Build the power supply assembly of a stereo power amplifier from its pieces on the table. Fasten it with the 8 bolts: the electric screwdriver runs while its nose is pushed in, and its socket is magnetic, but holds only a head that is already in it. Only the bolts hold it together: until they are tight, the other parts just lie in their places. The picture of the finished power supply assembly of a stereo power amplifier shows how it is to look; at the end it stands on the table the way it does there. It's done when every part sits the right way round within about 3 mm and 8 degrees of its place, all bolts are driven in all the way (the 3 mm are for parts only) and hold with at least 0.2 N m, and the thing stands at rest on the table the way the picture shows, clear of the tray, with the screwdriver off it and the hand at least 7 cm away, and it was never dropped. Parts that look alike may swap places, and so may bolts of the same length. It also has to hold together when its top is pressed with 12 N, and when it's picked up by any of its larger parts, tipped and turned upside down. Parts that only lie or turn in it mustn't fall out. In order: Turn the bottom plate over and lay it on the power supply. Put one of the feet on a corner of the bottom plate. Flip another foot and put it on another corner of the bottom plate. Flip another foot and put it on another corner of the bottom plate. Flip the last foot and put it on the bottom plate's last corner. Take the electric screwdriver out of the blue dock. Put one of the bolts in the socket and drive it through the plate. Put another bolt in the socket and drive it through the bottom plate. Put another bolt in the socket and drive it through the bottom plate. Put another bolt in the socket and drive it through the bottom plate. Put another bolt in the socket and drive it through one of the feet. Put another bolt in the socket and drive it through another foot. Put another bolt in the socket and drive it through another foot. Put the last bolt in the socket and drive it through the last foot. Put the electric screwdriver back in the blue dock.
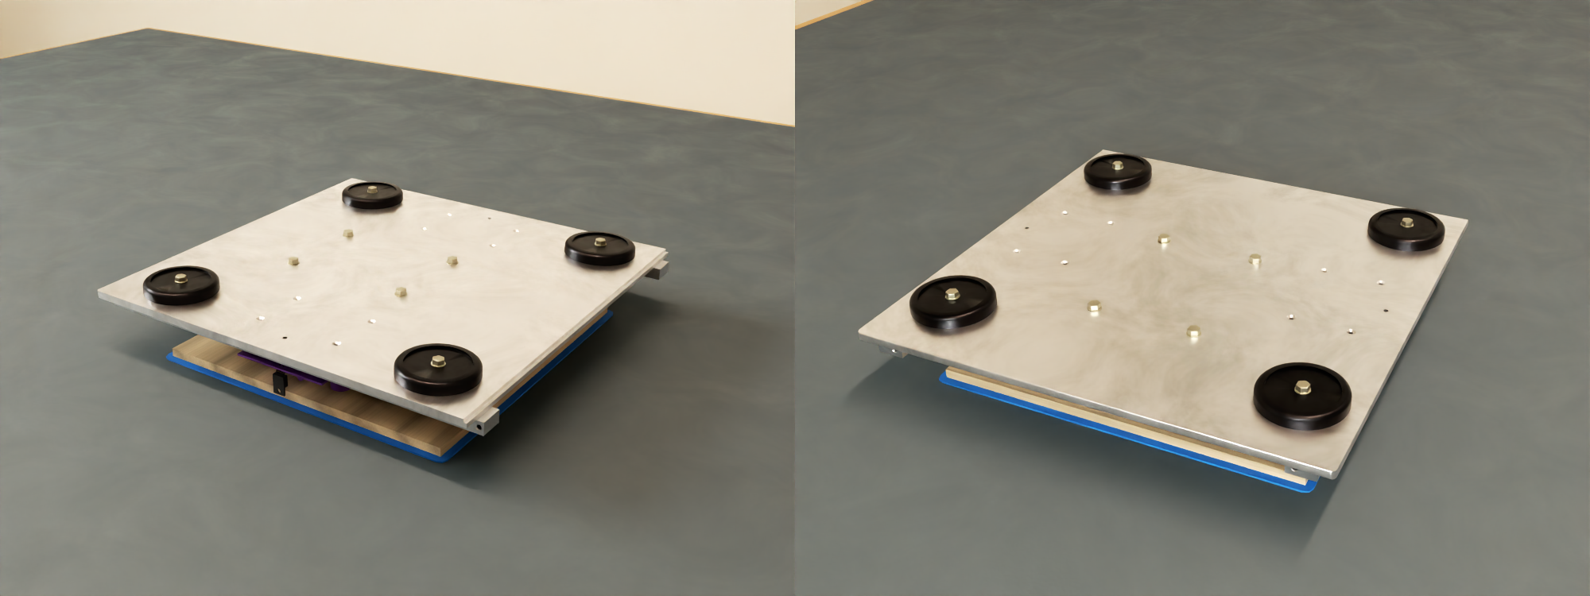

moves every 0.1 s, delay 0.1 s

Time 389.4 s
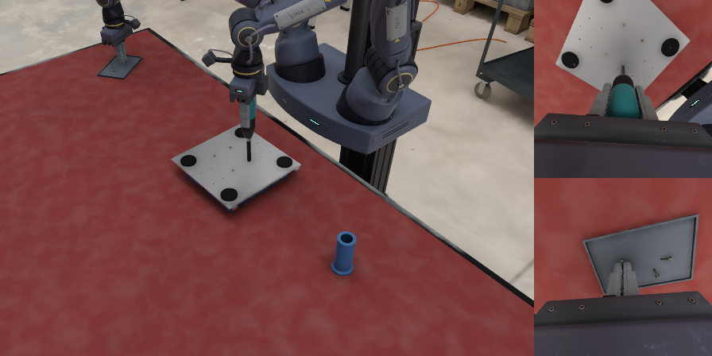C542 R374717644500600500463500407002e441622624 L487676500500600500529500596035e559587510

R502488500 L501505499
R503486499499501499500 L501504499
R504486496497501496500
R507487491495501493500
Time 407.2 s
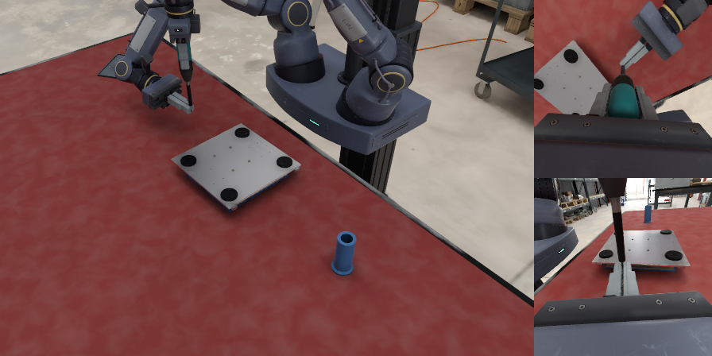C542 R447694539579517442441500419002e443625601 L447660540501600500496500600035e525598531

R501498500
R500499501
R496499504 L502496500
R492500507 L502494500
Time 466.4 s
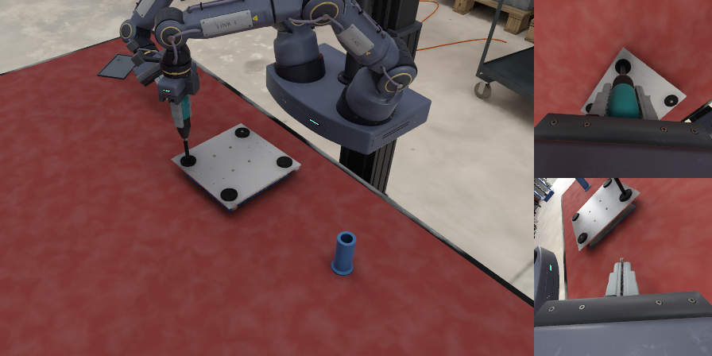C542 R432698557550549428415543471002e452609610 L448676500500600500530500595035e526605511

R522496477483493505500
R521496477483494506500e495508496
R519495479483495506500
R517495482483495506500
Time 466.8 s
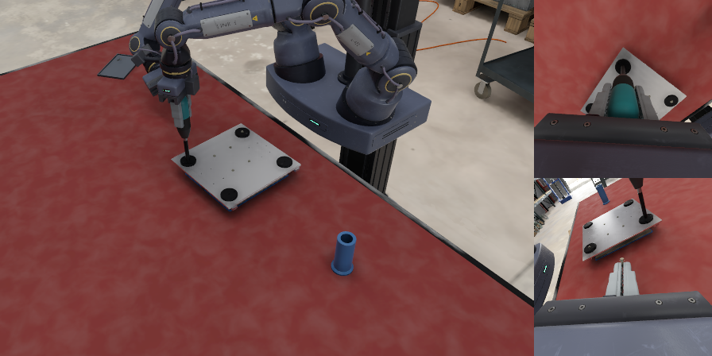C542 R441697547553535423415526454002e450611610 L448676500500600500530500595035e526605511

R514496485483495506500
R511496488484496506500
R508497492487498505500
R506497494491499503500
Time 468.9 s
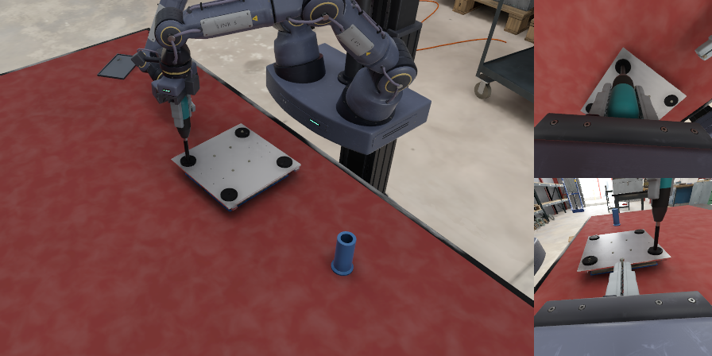C542 R447694539556516419418500443002e446617610 L448675500500600500530500595035e526605511

L502488503
L502476510
L502468521
L501471530
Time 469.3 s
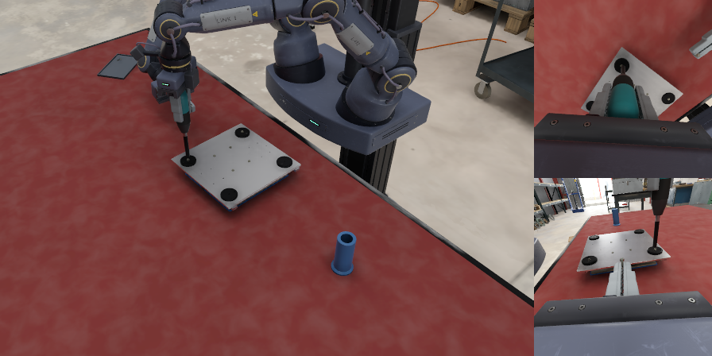C542 R447694539556516419418500443002e446617610 L448670502500600500530500595035e526603512

L500474537
L499475541
L498477543
L498482543
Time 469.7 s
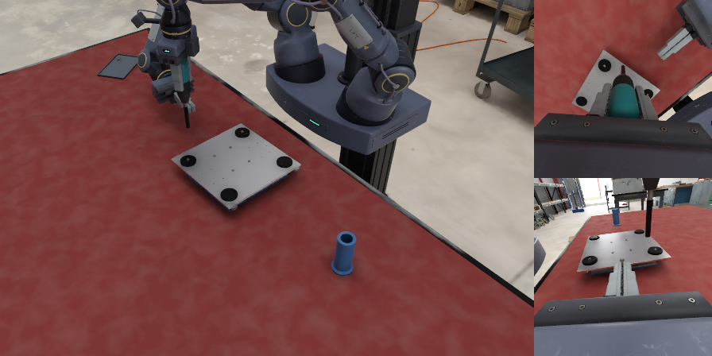C542 R447694539556516419418500443002e446617610 L448659517500600500530500595035e527600519

L499487541
L499494536
L499500527
L500506515
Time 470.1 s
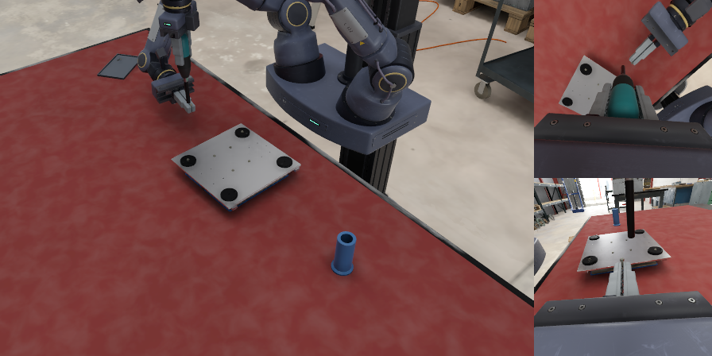C542 R447694539556516419418500443002e446617610 L447654535500600500530500595035e525598527

L501507507
hold
L501499501
L501498500
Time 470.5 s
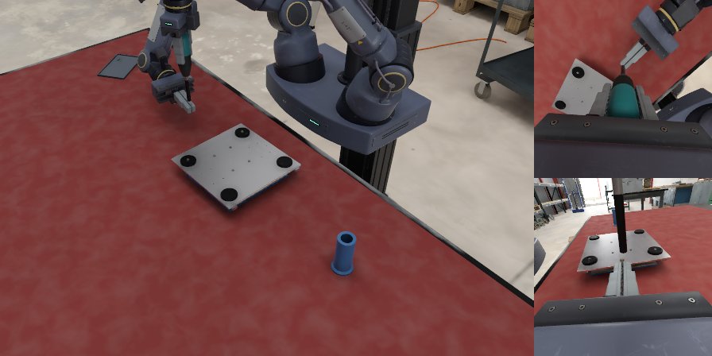C542 R447694539556516419418500443002e446617610 L446656539500600500530500595035e525599529

hold
hold
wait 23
L502500500
L503502500
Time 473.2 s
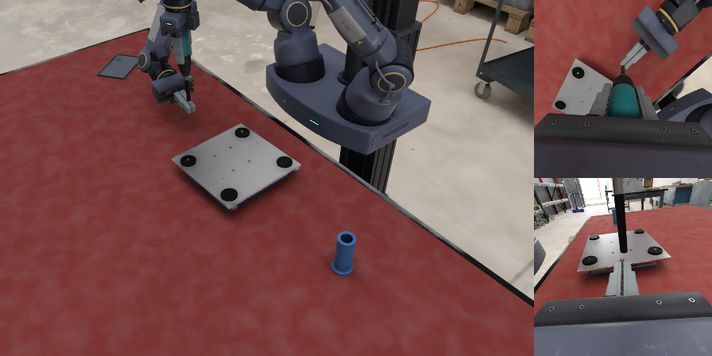C542 R447694539556516419418500443002e446617610 L446656539500600500530500595035e524599529

L504503500
L504503499
L503503500
L502503500
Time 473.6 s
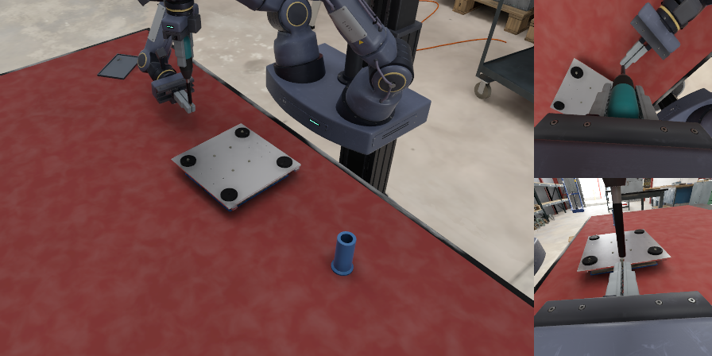C542 R447694539556516419418500443002e446617610 L447658539500600500530500595035e525598529

L501502501
L501500500
L502499500500503500500
L502499500500507500500
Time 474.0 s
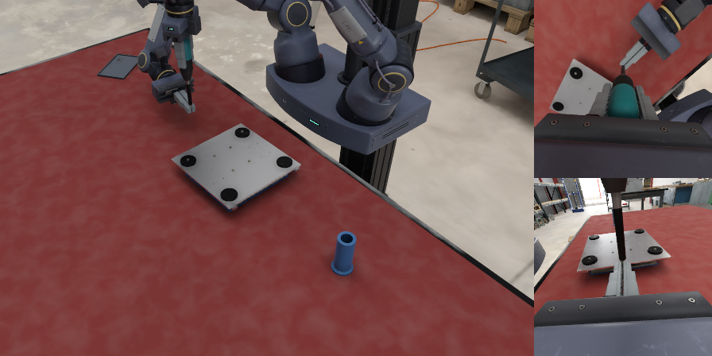C542 R447694539556516419418500443002e446617610 L447659539500600500530500595035e525598528

L502499500500509500500
L501500499500509501500
L502499499500509501500
L502499500499510500500
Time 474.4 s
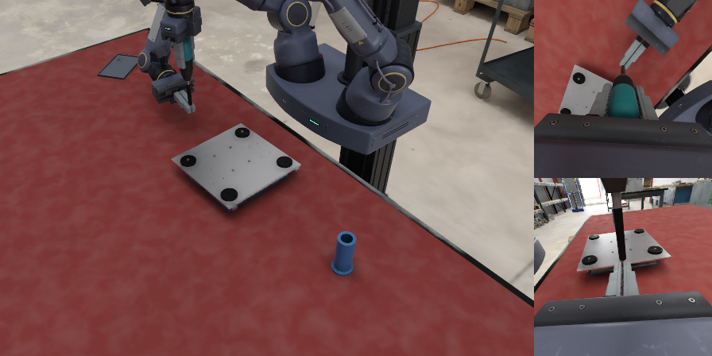C542 R447695539556516419418500443002e446617610 L447659539500600501543500590035e525598528

L502499500499519499500
L501499500500529500500
L501499499501535500500
L502499500500536500500
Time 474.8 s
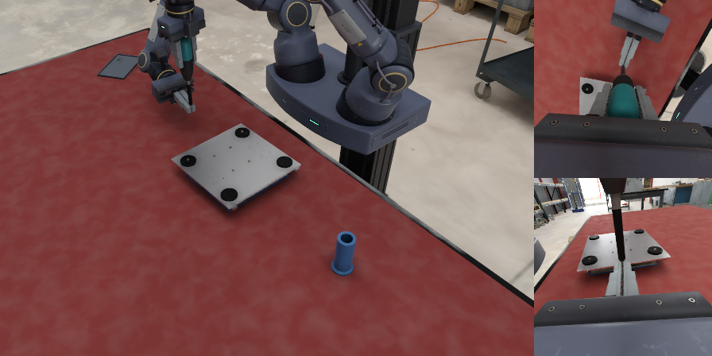C542 R447694539556516419418500443002e446617610 L447659539500600500571500571035e525599526

L502499500500536501500
L502498500500534501500
L502498500500509500500
L501498500500476500500
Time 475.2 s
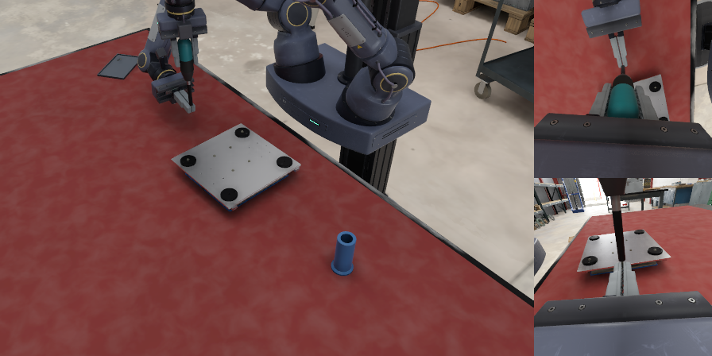C542 R447694539556516419418500443002e446617610 L447660539500600500596500529035e525600523

L501498500500458500500
L501498500500454500500
L501498500500454500500
L502498501500455500500
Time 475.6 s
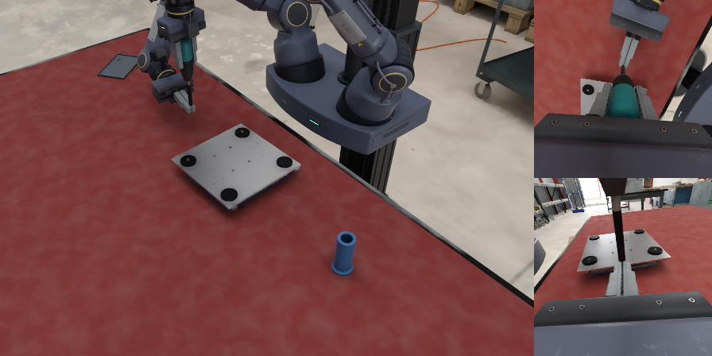C542 R447694539556516419418500443002e446617610 L447660539500600500562500579035e525599526

L502498501499454500500
L502498501499455500500
L502499500500469500500
L502499499500488501500
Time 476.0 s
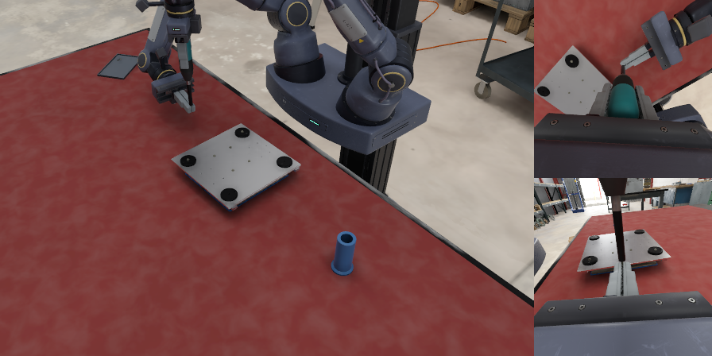C542 R447694539556516419418500443001e446617610 L447660540500600500501500600035e525598530

L502499499
L502499500500500500500
L501499500
hold
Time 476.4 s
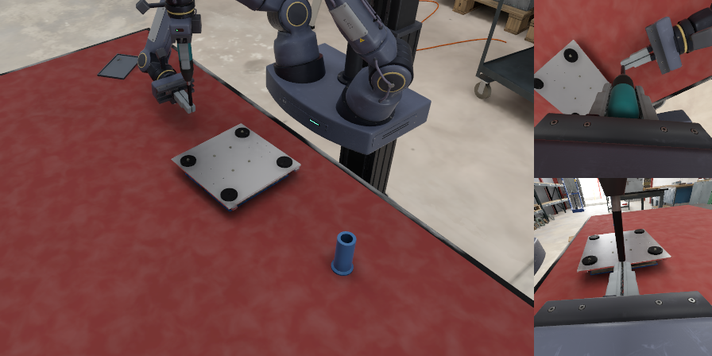C542 R447694539556516419418500443002e446617610 L447660539500600500495500600035e526597531

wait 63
R502499500500500500514
R502499500500500500510
hold
hold
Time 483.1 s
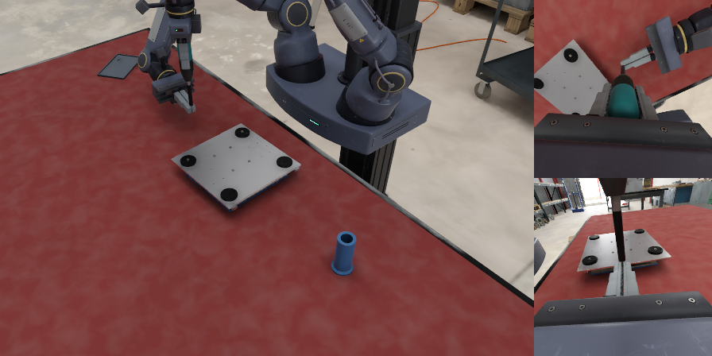C542 R447694539556516419418500443004e446617610 L447660539500600500496500600035e525598531

hold
hold
R499499502 L502497500
R496499508 L502494499
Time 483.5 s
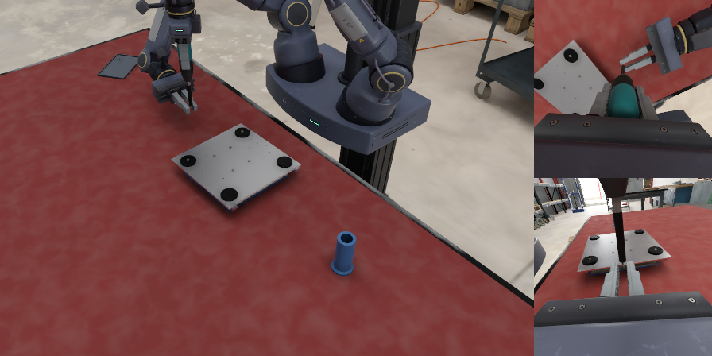C542 R447694539556516419418500443012e446617610 L447660539500600500496500600035e525598531

R494500511500500502500 L502492498
R495501510501499507500 L503491496
R494502510502498512505 L505492492
R492502513503497515500 L507494487
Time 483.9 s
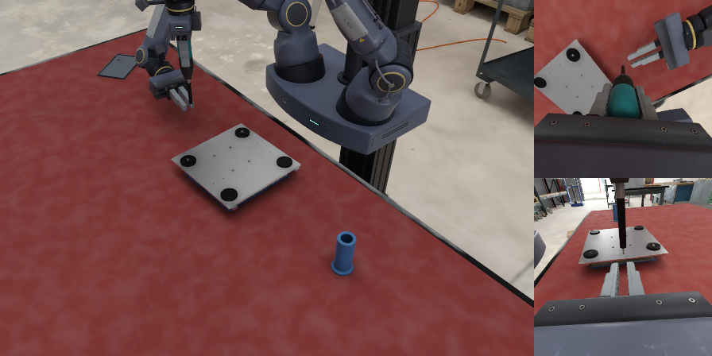C542 R444695543556521419418495442012e446616612 L448657538500600500496500600035e526597530

R488502519503496517500 L510497482
R484502524504495518500 L511498478
R482502526504495518497 L512497475
R479503529504495518500 L512497474
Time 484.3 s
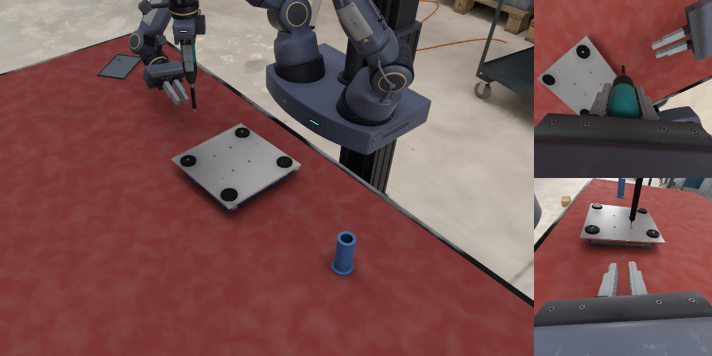C542 R438696552553539424426478437017e450611614 L451657530500600500496500600035e530595527

R477503532504494517500 L512498475
R475503535504493517500e502496504 L512499475
R475503537504493516500 L511500474
R474502539505492516500 L510500473
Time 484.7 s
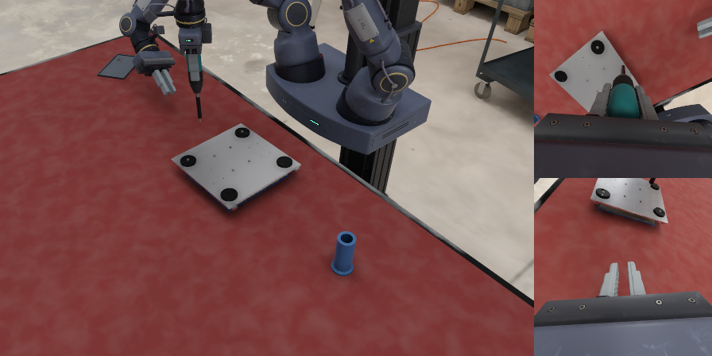C542 R427698567547556432440464429014e452607618 L456657519500600500496500600035e534593522

R473502539505491516500 L510501475
R471502539505491515500 L512501475
R468503542505491515500 L513501474
R469503543505490515500 L512501474
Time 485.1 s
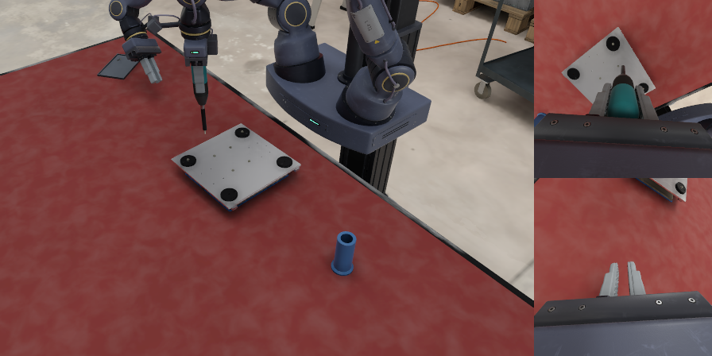C542 R414699585540571442459457419014e452607621 L460658507500600500496500600035e538593517

R470502542506490514500 L511502474
R470502541506490514500 L511502474
R469503541506489514500 L512502473
R468504540507489513500 L512502475
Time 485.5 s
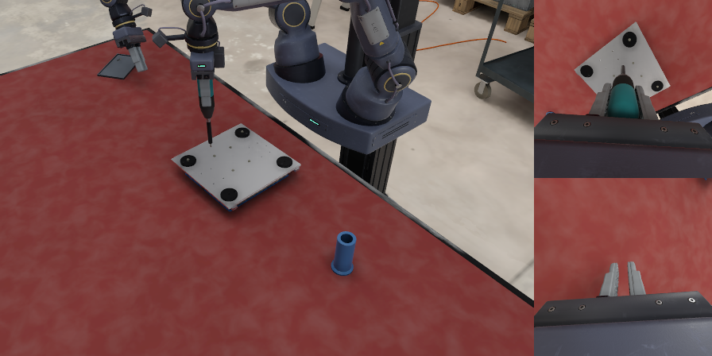C542 R400701603532583454482458411014e449610625 L465659496500600500496500600035e541593513

R469505539507489513500 L511503476
R472505540507488513500 L512504475
R474504538508488512500 L513504475
R474504536508488511500e491515501 L513505476
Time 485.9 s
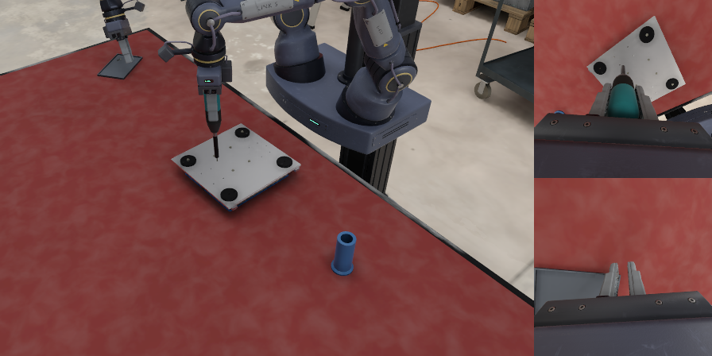C542 R387703621522592468506466406014e445616628 L469661485500600500496500600035e544593509

R474505534508488511500 L512506477
R476506530509487511500 L511506479
R478506528510487510500 L510507480
R482507524509487509500 L508508483
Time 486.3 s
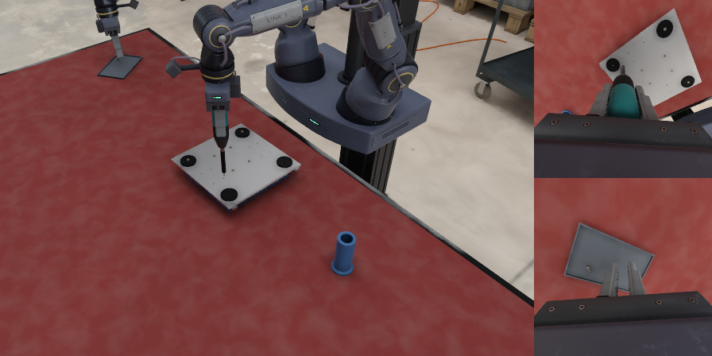C542 R375706635512598484529481406014e442622629 L474665475500600500496500600035e546594505

R485508520509488509500 L506509487
R489507516509489508500 L505509492
R492507511507491505500 L504508494
R495509507504496503500 L503506496
